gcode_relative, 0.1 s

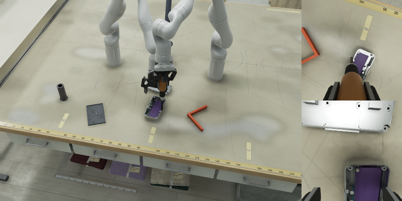R 361 1 78, 11 -2 -99, 12 99 0, 85. L 465 67 265, 0 0 -100, 28 -96 0, 36. Camera 1592 259 1328, -68 -15 -72, -21 98 -1

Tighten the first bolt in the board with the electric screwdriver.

T1 G91 G1 X10.3 Y-17.6 Z4.6 A0.3 B2.7 C0.0 S45.4
T2 G91 G1 X-9.7 Y7.6 Z-1.1 A0.0 B0.0 C5.8 S0.5
